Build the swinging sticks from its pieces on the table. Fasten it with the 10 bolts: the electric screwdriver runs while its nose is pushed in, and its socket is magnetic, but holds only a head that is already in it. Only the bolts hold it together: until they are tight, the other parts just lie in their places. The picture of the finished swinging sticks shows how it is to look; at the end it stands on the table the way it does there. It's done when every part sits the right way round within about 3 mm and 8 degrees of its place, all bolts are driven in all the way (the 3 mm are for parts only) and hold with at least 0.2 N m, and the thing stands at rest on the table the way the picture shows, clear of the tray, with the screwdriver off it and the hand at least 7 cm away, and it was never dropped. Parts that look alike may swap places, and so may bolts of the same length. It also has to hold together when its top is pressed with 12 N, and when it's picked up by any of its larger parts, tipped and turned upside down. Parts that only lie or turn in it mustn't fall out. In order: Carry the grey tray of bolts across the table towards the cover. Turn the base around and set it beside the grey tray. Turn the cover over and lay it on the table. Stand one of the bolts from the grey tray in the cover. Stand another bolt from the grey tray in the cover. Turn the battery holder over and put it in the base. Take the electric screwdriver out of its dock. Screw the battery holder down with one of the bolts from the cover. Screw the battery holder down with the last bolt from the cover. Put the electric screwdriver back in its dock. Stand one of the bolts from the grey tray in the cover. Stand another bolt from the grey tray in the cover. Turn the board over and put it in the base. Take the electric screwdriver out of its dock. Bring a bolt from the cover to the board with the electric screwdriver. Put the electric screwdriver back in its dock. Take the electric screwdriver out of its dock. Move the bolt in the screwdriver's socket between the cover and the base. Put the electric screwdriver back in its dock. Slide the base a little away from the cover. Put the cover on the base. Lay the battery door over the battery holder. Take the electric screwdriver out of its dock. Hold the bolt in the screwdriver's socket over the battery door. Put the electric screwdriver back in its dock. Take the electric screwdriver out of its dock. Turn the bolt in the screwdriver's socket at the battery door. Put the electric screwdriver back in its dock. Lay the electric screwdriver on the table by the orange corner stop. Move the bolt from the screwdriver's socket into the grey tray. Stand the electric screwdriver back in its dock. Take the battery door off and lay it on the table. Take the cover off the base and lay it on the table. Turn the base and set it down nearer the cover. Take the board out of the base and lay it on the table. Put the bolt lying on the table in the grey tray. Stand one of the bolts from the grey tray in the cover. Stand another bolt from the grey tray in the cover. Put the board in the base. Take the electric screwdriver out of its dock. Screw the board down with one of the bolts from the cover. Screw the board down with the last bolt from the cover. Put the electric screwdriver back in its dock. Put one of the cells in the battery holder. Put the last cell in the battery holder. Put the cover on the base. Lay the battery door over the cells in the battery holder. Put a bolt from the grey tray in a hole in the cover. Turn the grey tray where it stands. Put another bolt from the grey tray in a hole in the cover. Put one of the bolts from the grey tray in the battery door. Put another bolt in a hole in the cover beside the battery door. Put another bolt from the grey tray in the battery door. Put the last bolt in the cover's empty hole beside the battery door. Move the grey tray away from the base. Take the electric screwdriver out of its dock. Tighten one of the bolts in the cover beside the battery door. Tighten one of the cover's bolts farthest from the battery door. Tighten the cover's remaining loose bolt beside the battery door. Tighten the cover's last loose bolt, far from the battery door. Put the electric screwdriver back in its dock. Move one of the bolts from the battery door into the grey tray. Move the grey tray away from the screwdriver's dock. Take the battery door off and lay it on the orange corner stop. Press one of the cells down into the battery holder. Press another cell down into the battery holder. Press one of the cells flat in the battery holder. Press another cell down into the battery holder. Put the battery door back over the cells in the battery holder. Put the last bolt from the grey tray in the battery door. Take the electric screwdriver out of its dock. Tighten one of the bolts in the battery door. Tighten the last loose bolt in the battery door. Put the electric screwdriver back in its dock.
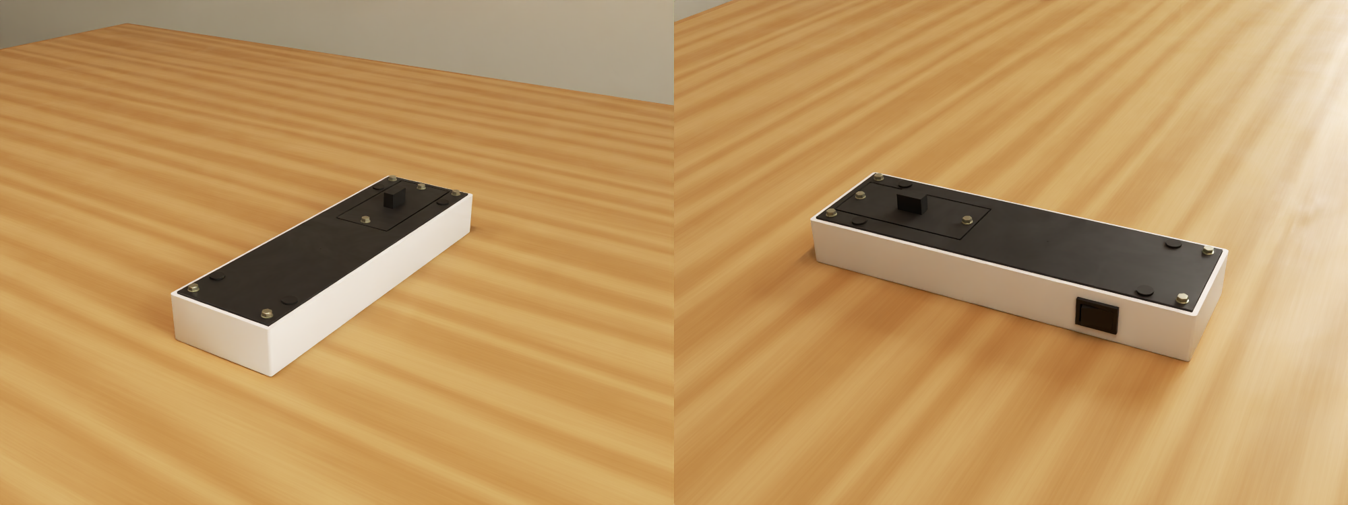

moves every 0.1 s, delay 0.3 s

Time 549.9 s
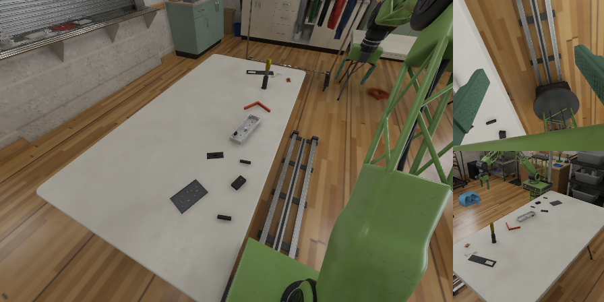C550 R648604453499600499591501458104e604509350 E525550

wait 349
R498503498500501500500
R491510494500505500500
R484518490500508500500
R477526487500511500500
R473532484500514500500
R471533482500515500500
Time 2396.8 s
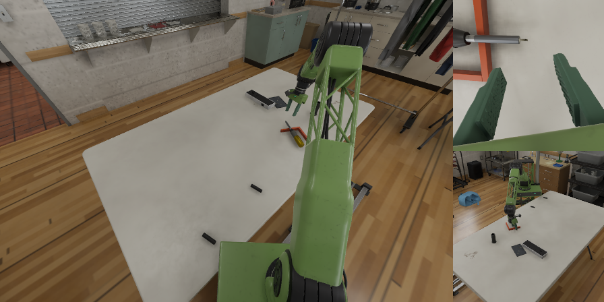C548 R603669486486598487457506590056e587542403 E502548

R498504498499526495494
R497505498500526495500
R497504498500526495500
R497504497500526495500
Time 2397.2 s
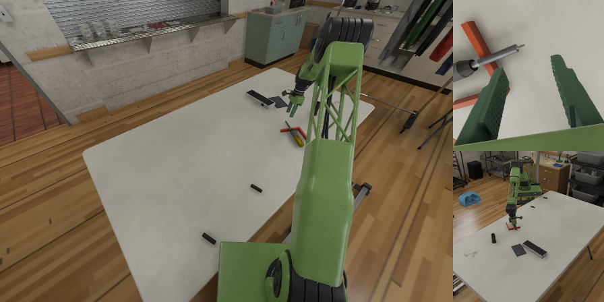C548 R602670485490599490497510599050e586540402 E502548

R498505497500526496495
R497504497500526496500
R497504497501526496500
R497505497501526496500
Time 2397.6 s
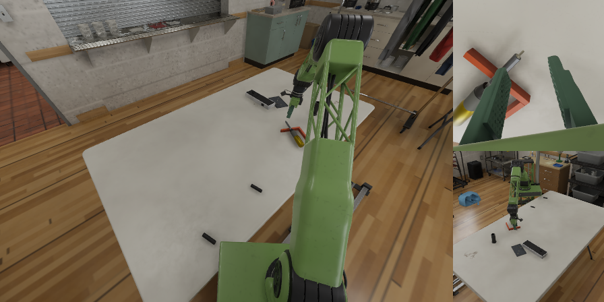C548 R601672484494600492537509592044e584538401 E502548

R498505498501526496494
R498505498502526497500
R497503497502525498497
R498502498501523498500
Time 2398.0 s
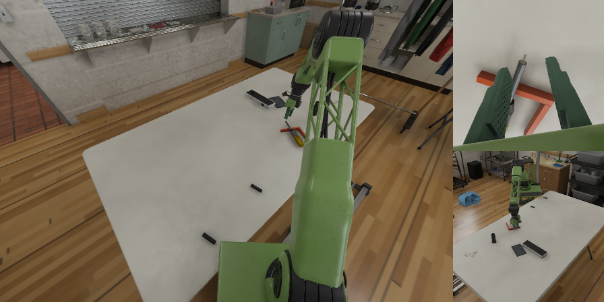C548 R599675483497600495571506570039e582536400 E502548

R498503499501519498500
R499502499501514498500
R499501499501509499500
hold
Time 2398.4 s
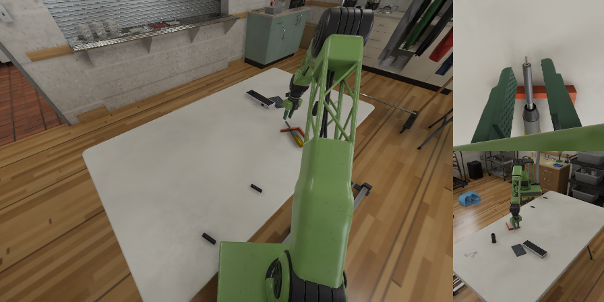C548 R598676482499600498593502538030e581534399 E502548

R500500499500501500500
R500500500500501500500
hold
hold
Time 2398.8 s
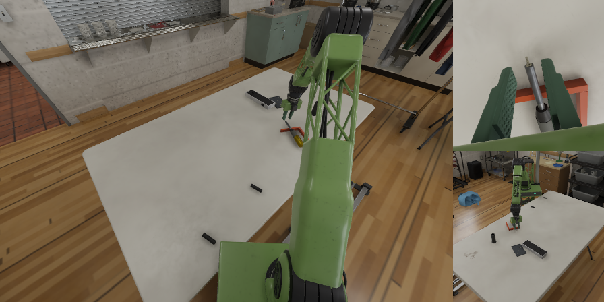C548 R598677482500600499597500524030e580534399 E502548

hold
hold
hold
hold
hold
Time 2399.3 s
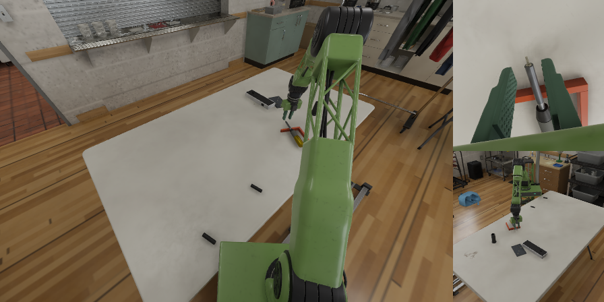C548 R598677482500600499597500523030e580534399 E502548

hold
hold
hold
hold
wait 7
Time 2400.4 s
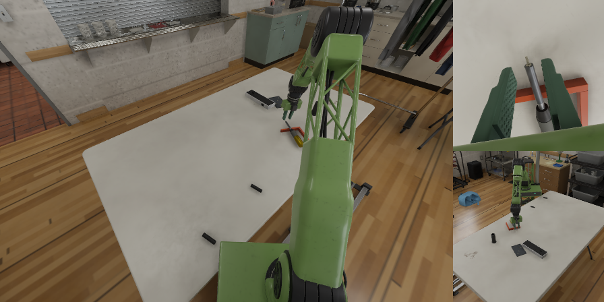C548 R598677482500600499597500523030e580534399 E502548

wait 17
R500501500500500500492
R499504501
R498508504500499500484
R498510505
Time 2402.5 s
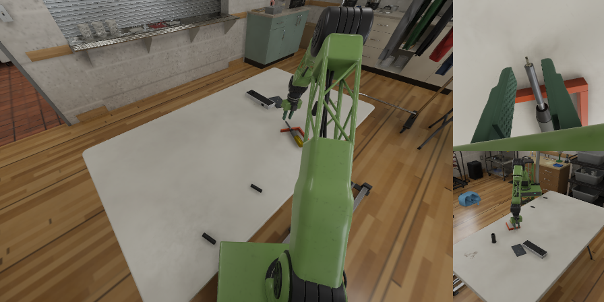C548 R598677482500600499597500523030e580534399 E502548

R499509505500499500500
R500505504
R500503502
hold
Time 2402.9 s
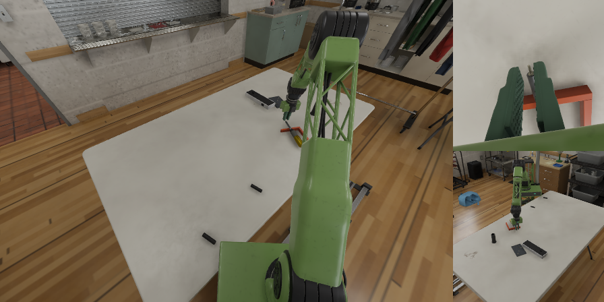C548 R597680483500600499597500524014e580536401 E502548

hold
hold
hold
hold
hold
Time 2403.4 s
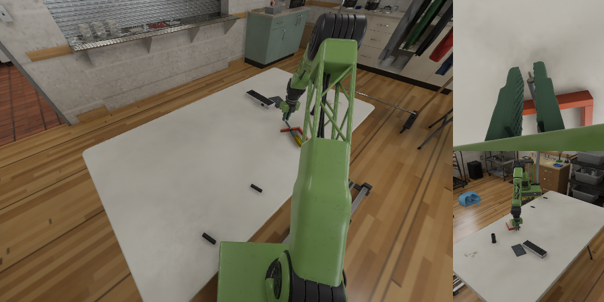C548 R597682484500600499597500524014e580538402 E502548

hold
R500500501
R500500502
R500500501
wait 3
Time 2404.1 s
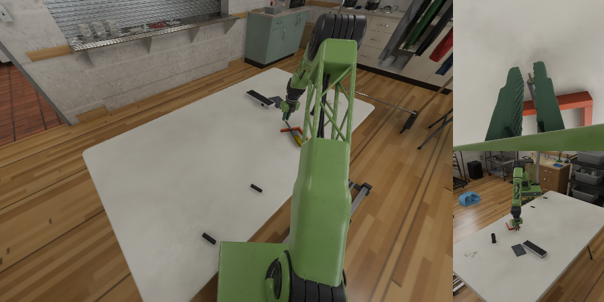C548 R597682484500600499597500524014e580538402 E502548

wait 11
R500501500
R500503500
R500505500
R500505499
R500504499
